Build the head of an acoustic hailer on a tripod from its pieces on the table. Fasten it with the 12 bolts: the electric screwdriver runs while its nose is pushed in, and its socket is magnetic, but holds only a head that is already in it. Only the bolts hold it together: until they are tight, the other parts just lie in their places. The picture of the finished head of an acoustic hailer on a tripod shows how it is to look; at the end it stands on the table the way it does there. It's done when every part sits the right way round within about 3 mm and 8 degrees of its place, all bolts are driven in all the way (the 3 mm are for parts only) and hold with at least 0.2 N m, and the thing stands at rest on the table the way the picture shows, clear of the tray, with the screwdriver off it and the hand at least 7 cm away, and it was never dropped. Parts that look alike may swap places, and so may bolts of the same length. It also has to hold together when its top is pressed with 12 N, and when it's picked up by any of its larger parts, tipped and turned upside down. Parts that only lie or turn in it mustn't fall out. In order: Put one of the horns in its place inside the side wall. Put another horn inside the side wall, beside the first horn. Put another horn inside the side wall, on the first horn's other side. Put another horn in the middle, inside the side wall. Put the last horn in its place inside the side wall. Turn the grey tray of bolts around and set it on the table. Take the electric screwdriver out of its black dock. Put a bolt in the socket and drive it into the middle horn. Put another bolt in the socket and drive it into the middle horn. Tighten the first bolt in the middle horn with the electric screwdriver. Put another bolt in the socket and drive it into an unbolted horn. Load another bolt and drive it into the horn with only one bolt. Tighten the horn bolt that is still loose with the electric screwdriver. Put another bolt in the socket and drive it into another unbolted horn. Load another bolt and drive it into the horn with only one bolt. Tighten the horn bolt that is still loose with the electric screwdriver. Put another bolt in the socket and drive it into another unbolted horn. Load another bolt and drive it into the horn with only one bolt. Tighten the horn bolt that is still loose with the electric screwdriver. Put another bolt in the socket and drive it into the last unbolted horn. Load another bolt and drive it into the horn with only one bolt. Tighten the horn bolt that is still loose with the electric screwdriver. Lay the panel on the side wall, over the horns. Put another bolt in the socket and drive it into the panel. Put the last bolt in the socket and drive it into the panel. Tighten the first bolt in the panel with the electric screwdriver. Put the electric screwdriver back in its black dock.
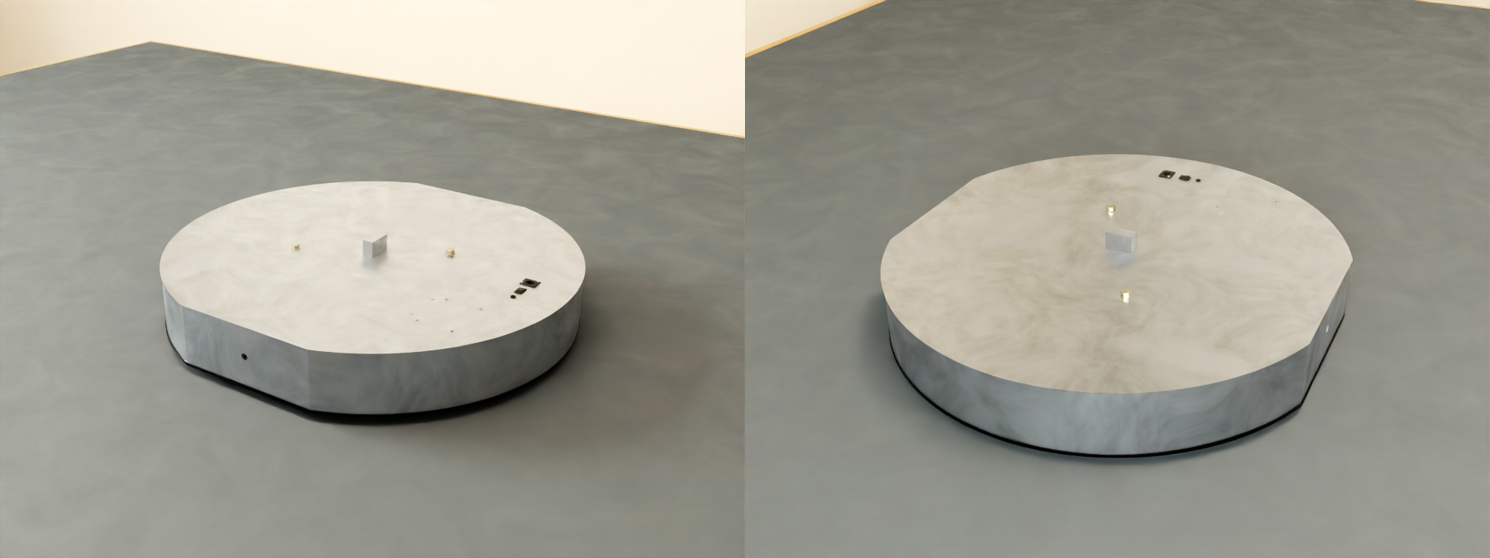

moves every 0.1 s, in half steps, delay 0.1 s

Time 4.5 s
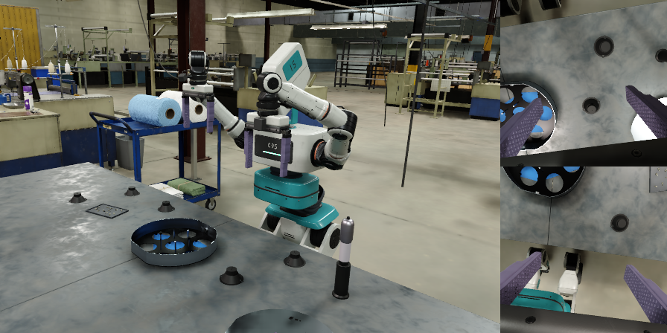C516 R452575645501600500425501566128e445543710 L517589549500600498575499433128e579555575

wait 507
R500496500 L500496500
R500484500e500484500 L500484500e500484500
R500470500e498468501 L500470500e502468499
R500458500e498456501 L500458500e502456499
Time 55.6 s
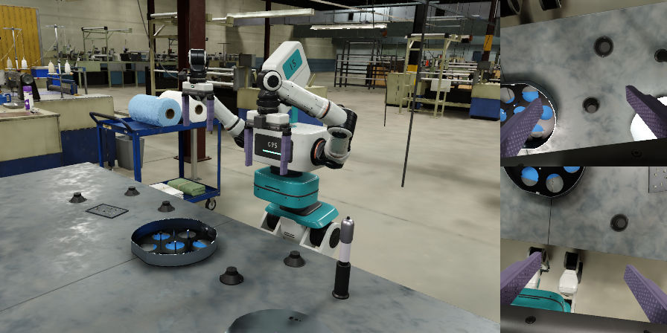C516 R452572645501600500425501566128e445539710 L517585549500600498575499433128e579551576

R500450500e498448501 L500450500e502450499
R500442500e500440500 L500442500e502440499
R500436500e497434502 L500436500e502434496
R500436500e492428502 L500434500e503430493
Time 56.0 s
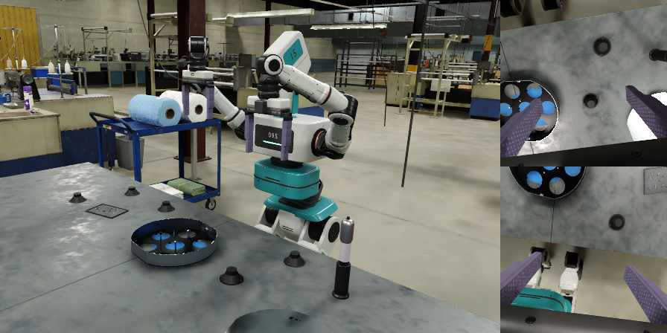C516 R452559645501600499425501566128e447527710 L517573549500600498575499433128e578539577

R500436500e488426503 L500436500e505430488
R500440500e480426502 L497440499e507432484
R500448500e475432501 L499448498e509436480
R499458498e470440501 L499460498e512444477
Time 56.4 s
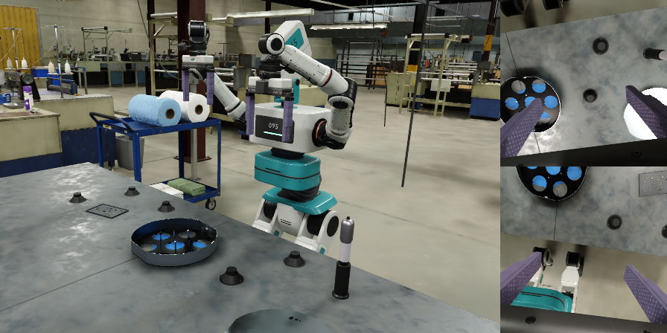C516 R452545645501600499425501566128e449515710 L517558549499600498575499433128e577527579

R501470497e469452500 L499472498e512458474
R502486499e470468501 L497484499e510472478
Re479482503 Le508486482
hold
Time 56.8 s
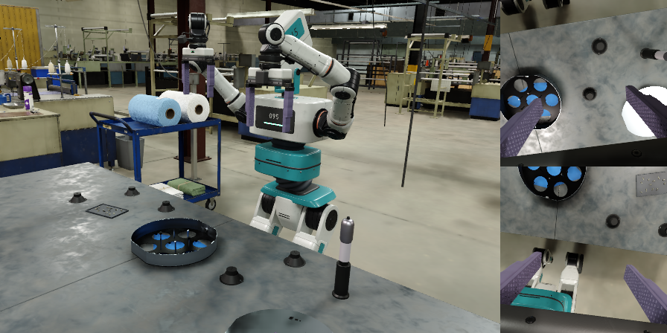C516 R452542645500600499425501566128e445509710 L517555549500600498575499433128e579522576

hold
R500498500
L500498500
hold
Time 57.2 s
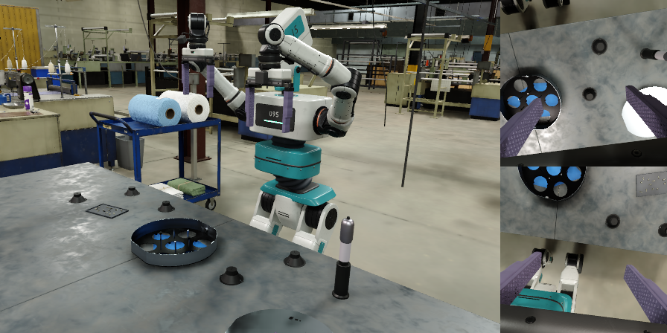C516 R452542645501600500425501566128e445509710 L517556549500600498575499433128e579522575

hold
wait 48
L503504501500498500500
L505514501500494500500
L509532499500486500492e526500496
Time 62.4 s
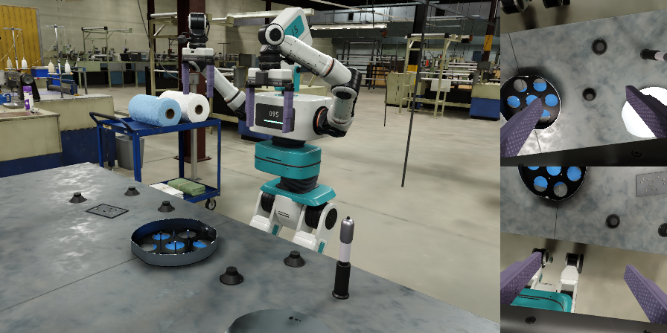C516 R452542645501600500425501566128e445509710 L518557549500600498576499435128e580522575

L515550498500478500500e538498498
L520566498500472500484
L526582496500466500500
L528592497501462502480
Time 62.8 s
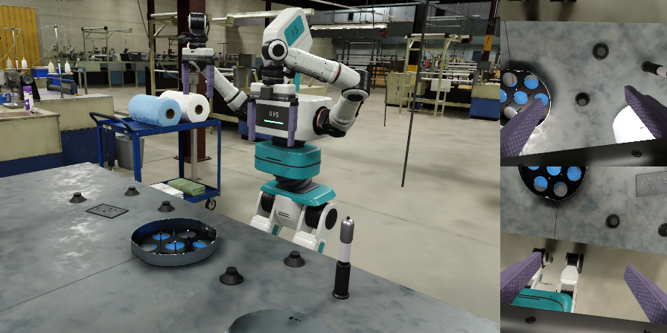C516 R452542645501600500425501566128e445509710 L522571549501600498588499452112e589525572

L528592497501460502500e550530486
L530592499500460500492
L527590498500462500500
L526590496502462499492
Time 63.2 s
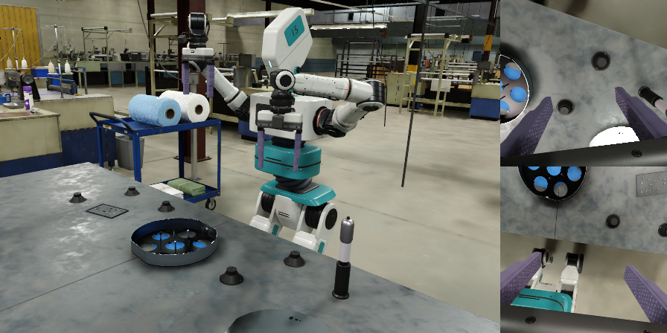C516 R452542645501600499425501566128e445509710 L528592549500600498598499480096e599532569

L526590496503462501500
L527592498500460500492e532530495
L527590498498460501500
L527588498500462500493
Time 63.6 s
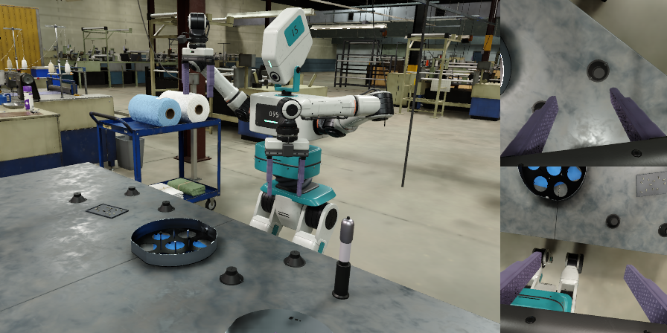C516 R452542645501600500425501566128e445509710 L533612549500600498599500510080e606540568

L527590498500462500500
L527590498500462500492
L527590498501462502500
L527586498500466500496
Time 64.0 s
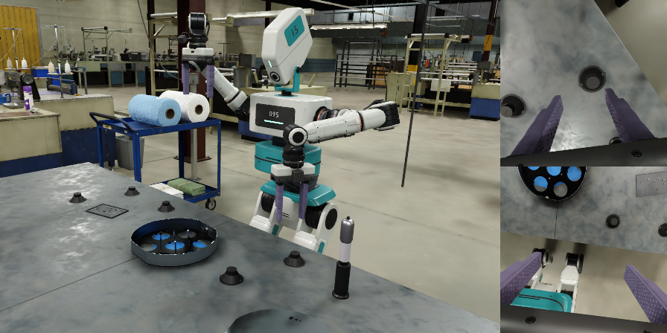C516 R452542645501600500425501566128e445509710 L539632548500600499592500539065e610548567

L522580498500472500500
L516566500498480501500
L510544501498488501500e508526498
L505524501500494500500
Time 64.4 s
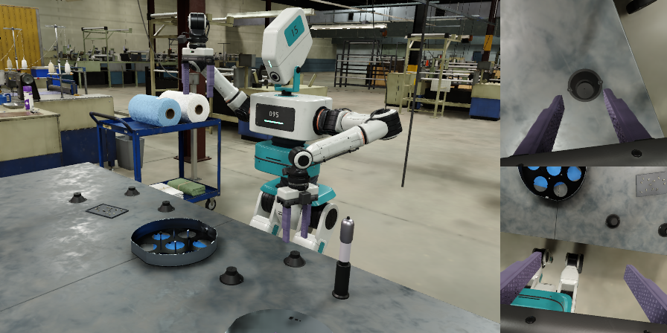C516 R452542645501600500425501566128e445509710 L543646548500600499585500553061e611554566

L502510499
L499502498500500500503
hold
hold
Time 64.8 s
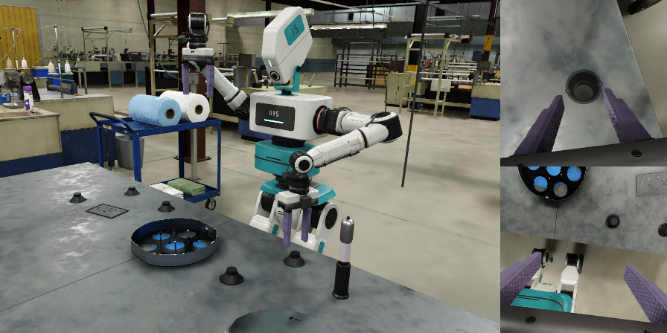C516 R452542645501600500425501566128e445509710 L543648548500600499584500554064e611554566

L500500500500500500496
hold
hold
L500500500500500500506
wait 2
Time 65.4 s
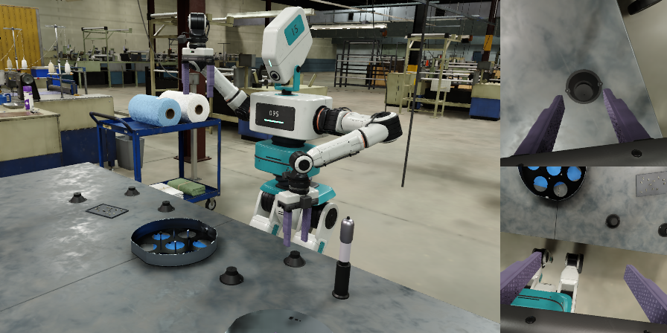C516 R452542645501600500425501566128e445509710 L543648548500600499584500554060e611554566

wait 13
L500504500
L500512500
L500522500
L502530499
L502536499
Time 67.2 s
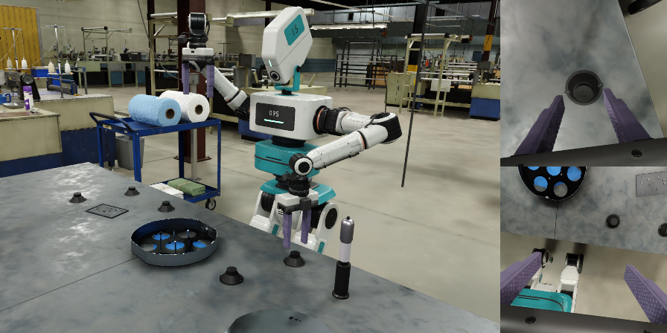C516 R452542645501600500425501566128e445509710 L543651548500600499584500554060e610556565

L502536499
L502526499
L500516500
L500508500
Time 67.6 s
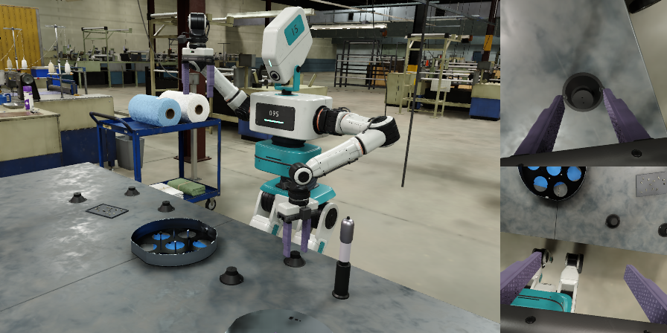C516 R452542645501600500425501566128e445509710 L543658548500600499584500554060e609558565

hold
hold
L500500500500500500462
hold
hold
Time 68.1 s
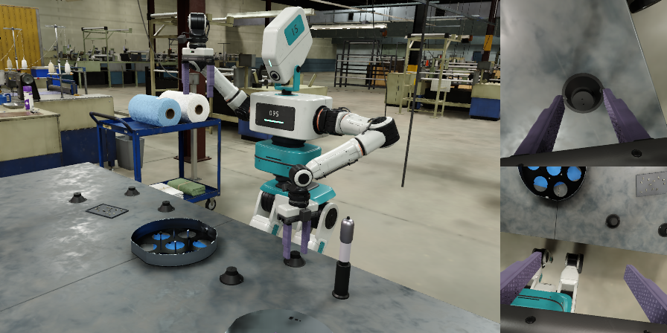C516 R452542645501600500425501566128e445509710 L543658548500600499584500554060e609558565

hold
hold
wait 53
L500498500
L500490500
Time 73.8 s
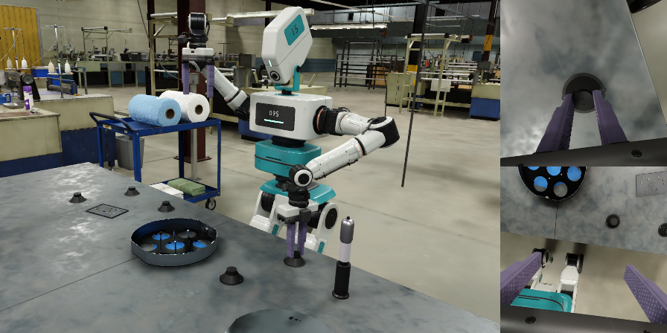C516 R452542645501600500425501566128e445509710 L543658548500600499584500554030e609558565

L500480500
L500460500
L501442502
L501434502
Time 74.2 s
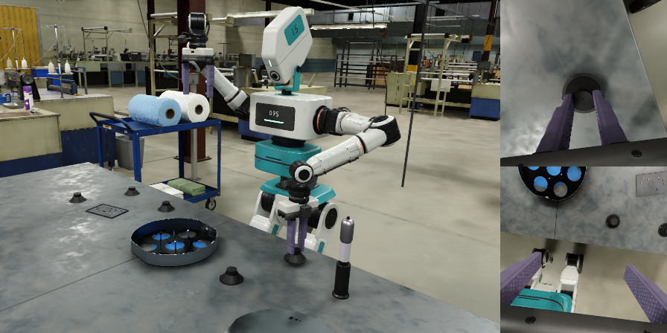C516 R452542645501600500425501566128e445509710 L543652548500600499584501554030e612556566

L502436499500500500500
L499450498
L500468500
L499482498
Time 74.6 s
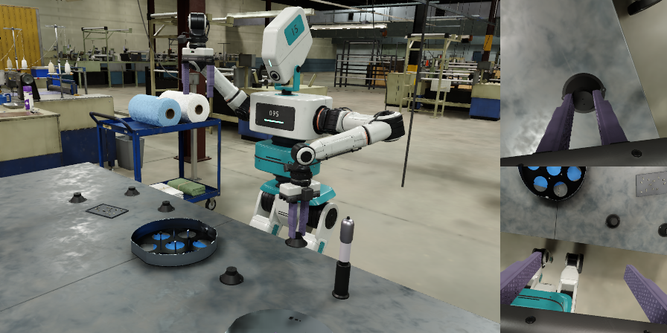C516 R452542645501600500425501566128e445509710 L543640548500600499584501554030e614553567

L500494500
hold
hold
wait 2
B500500498
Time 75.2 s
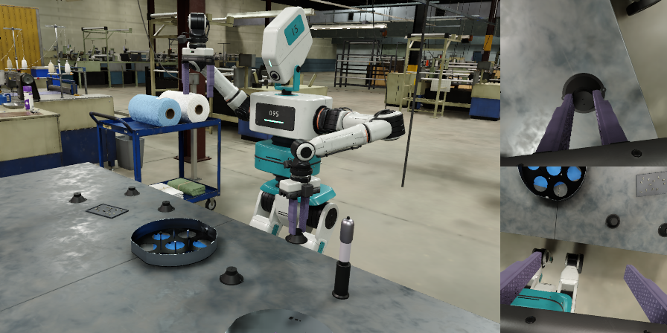C516 R452542645501600500425501566128e445509710 L543638548500600499584501554030e614553567

R498500504 L494500501500502500500 B500500492
R494500513500504500500 L482500501500504500500e482490497 B500500483
R490500522500506500500 L469498502500506500500 B500500474
R486500527500508500500e497498527 L463496504500506500500 B500500465
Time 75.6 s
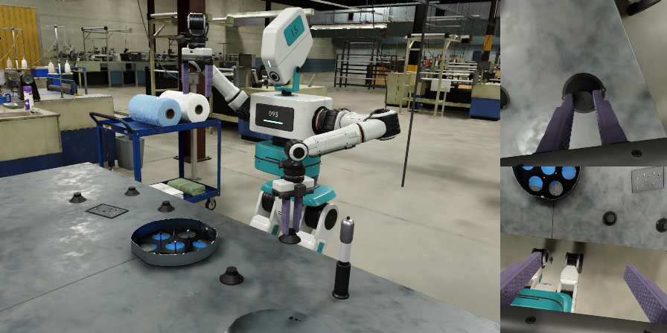C516 R449542652500600500430500571128e446510717 L533638549500600499588501548030e605552564

R489500528500508500500 L462498506500508500500 B500500456
R491500528500508500500 L462500506498508501500 B500500448
R493500527500508500500e503500528 L464502510498508501500 B500500442
R495500526500506500500 L467500510500506500500 B500500436
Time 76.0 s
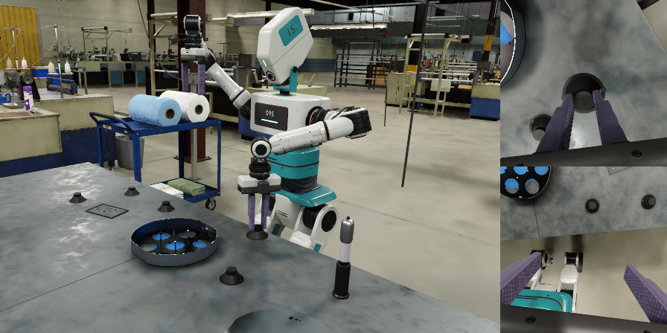C516 R443542675500600499447501584128e452509740 L504638556500600499596501528030e577550557

R498498524500506500500 L474500511500506500500 B500500430
R499500522e507498519 L476498510500506500500 B500500426
R500500519500504500500 L478498511 B500500423
R501498513500504500500 L485500509498504501500 B500500421
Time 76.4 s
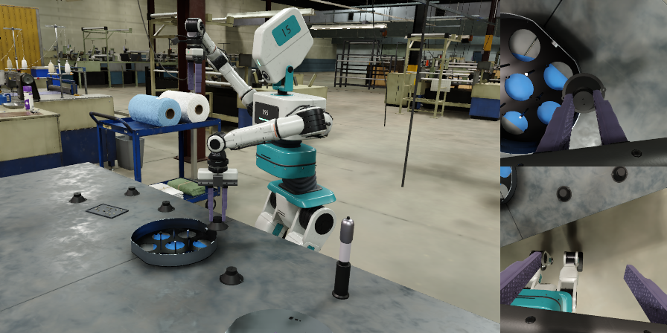C516 R444542708500600499474501596128e468509765 L467638577500600499600500499030e541550557

R502500511 L491500508 B500500420
R501500506500502500500 L496500505 B500500420
L498500501 B500500421
R501500497 L502500499 B500500424
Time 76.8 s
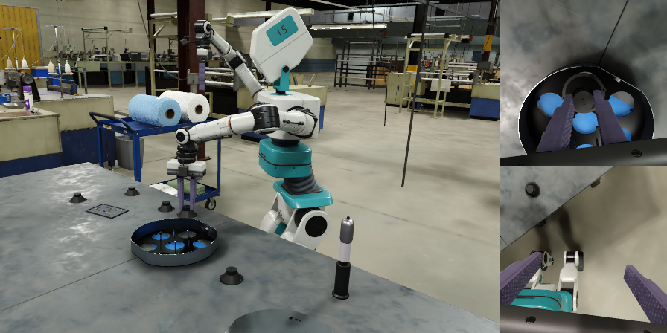C516 R452542735500600499499501600128e489510785 L441638602499600499596500473030e507550565

R499500494502498499500 L504500495 B500500427
R497500490502496499500 L507500489501498502500 B500500432
R495500487500496500500 L510500485503496501500 B500500438
R491500485500496500500 L512500481502494499500 B500500444
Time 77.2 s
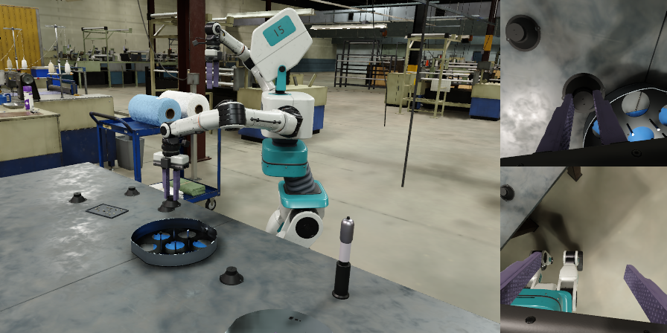C516 R461542750500600499515501599128e509510795 L428638622499600500591501458030e484550575

R490500483500496500500 L513498478500494500500 B500500451
R487500482500494500500 L514500473500494500500 B500500459
R485498479500492500500 L515500470500494500500 B500500468
R484498477500492500500e476502484 L515500466500494500500 B500500476
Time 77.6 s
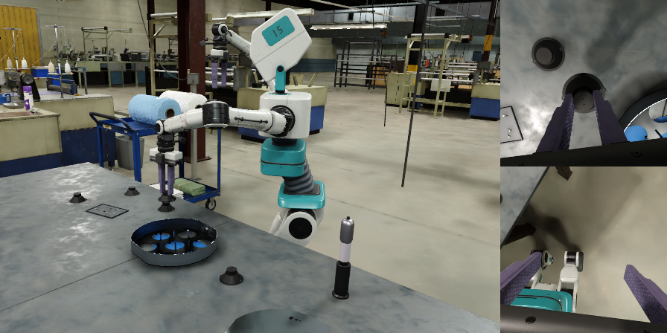C516 R467542758500600499523501597128e520509796 L423638632499600500587501450030e474551580

R483500475500494500500 L516500465500492500500 B500500486
R480502475500492500500 L518500464500492500500 B500500495
R483500475501492502500 L516500465500492500500
R489500481501494502500 L512500474
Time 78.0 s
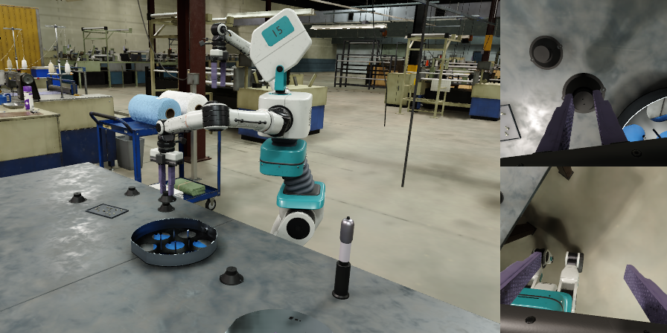C516 R464542754500600499520501598128e518509793 L425638627499600500589501454030e477552576

R494500490 L508500486499498498500
R496500498 L503500493499498498500
hold
hold
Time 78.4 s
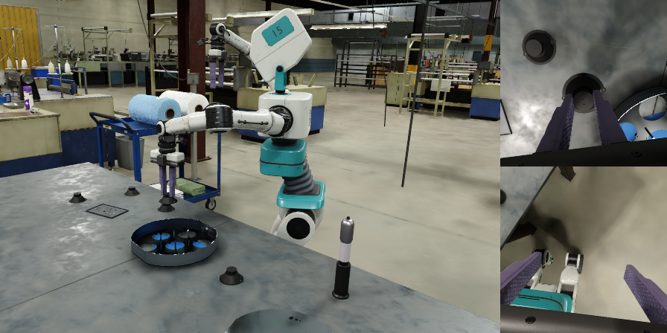C516 R463542754500600499519501598128e517509792 L426638626500600500589500455030e478553575

R499500498 L502500499
hold
hold
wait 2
B504500500
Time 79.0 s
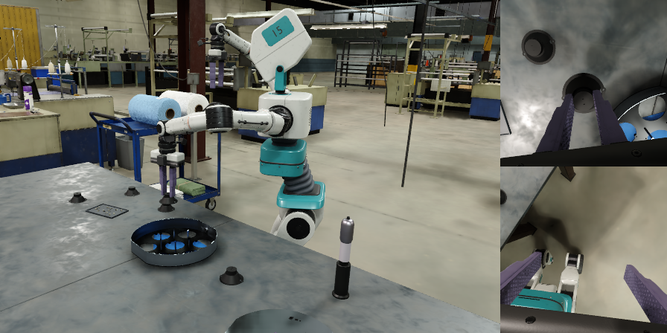C516 R463542754500600499519501598128e517509792 L426638626500600500589500455030e478553575

B516500501
L499502498 B531500502
R490504499 L498504497 B544500503
B553500503
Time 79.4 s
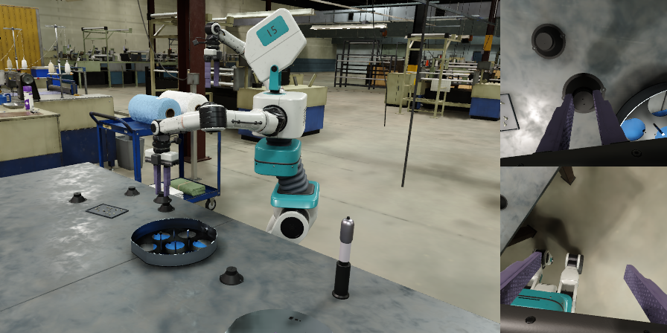C516 R451542755499600499518501598128e504509794 L415638627499600500589501455030e468553576

B557500503
R499500498500498500500 B557500503
L502500499500498500500 B551500503
B541500503
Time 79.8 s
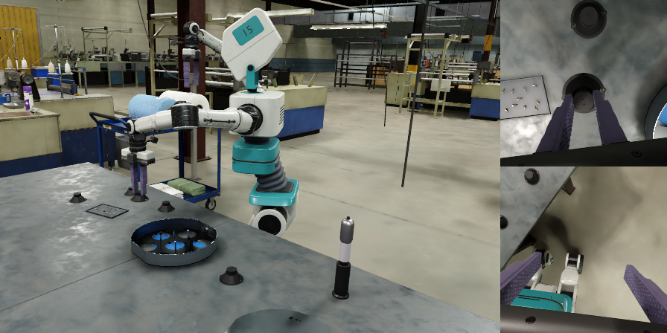C516 R426542759500600499517501599128e479509798 L391638631500600500590500456030e445553580

R504498500 L502498499 B527500502
B512500501
R507498503500502500500 L501498502
R508498505 L500498504501502502500
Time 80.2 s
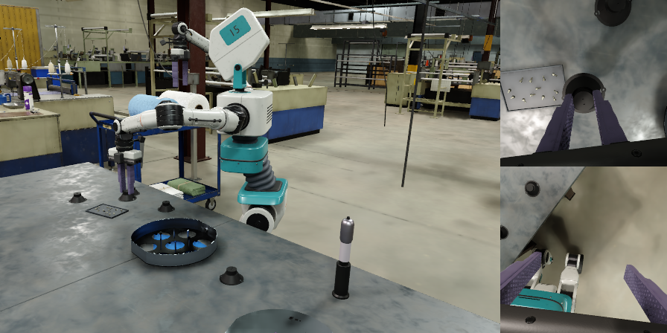C516 R419542760500600499517501599128e471509800 L384638631500600500590500457030e438553581

hold
R498500501
hold
hold
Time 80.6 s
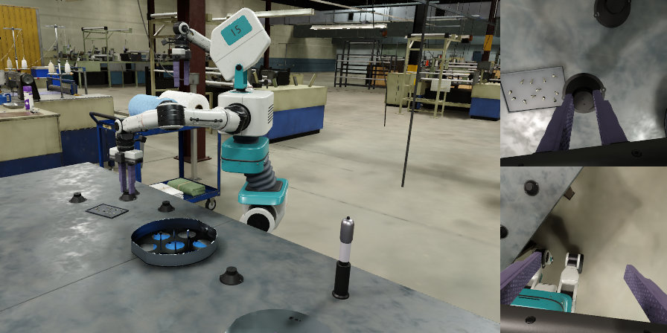C516 R419542760500600499517501599128e472509800 L385638632499600500590501456030e438553581

hold
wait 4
B500500503
R496500493500498500500 L505500492500498500500 B500500512
R489500481500494500500 L513500476500494500500 B500500526
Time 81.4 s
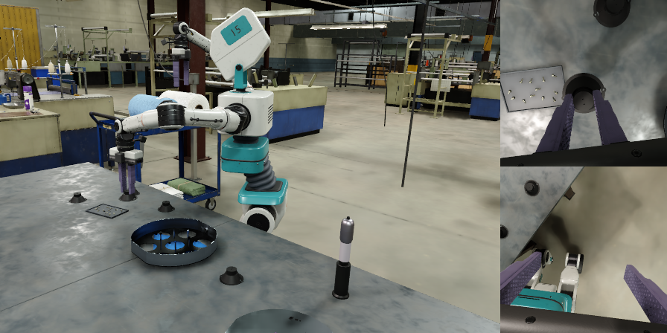C516 R418542759500600499515501599128e470509799 L386638630499600500591501458030e440553580

R482500469500492500500 L522500459500492500500 B500500540
R479500461500490500500 L531500454502490499500 B500500552
R482500462500488500500 L533500457500488500500 B500500561
R487500466500490500500 L530500464500490500500 B500500568
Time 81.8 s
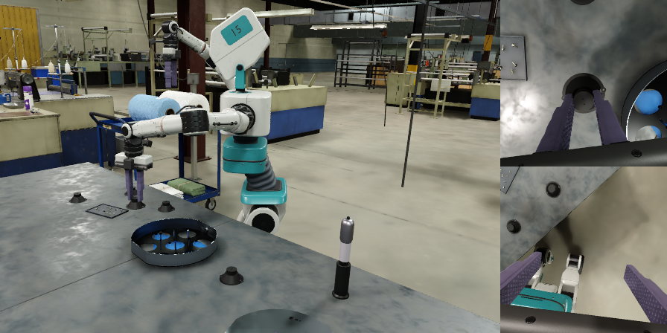C516 R407542737500600499492501600128e451508785 L404638603499600500598501480030e468556566

R493500472501492502500 L526500473500492500500 B500500571
R496500481 L519500482 B500500572
R499500491 L509500492499498498500 B500500569
R499500503 L499500503 B500500564
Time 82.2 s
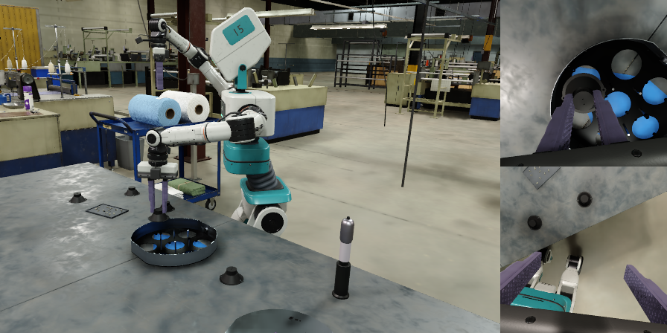C516 R400542709500600500467500595128e433508766 L432638579499600500600501505030e504558559

R500500512500502500500 L487500510499502498500 B500500555
R502500522500506500500 L476498514500506500500 B500500544
R501500532497508499500e507498531 L465498519500508500500 B500500532
R498500540497510499500 L456500524500510500500 B500500518
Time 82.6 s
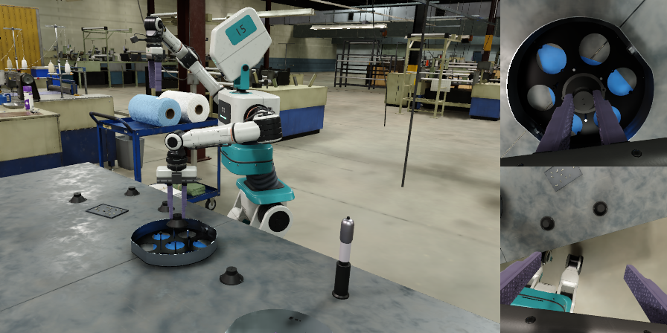C516 R400542697500600500458500591128e425508759 L445638572499600500599501516030e518556560

R499500545500512500500 L451500527500512500500
R499500542500510500500 L453498526498510501500
R500500531500508500500 L466500520498508501500
R502500515 L483500510
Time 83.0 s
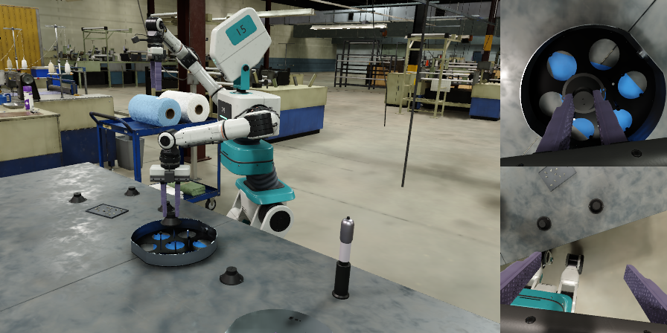C516 R400542705500600499464501593128e425509766 L436638577500600499600501509030e508554561

R502500503 L495500503
R501500502 L498500501e497492502
hold
hold
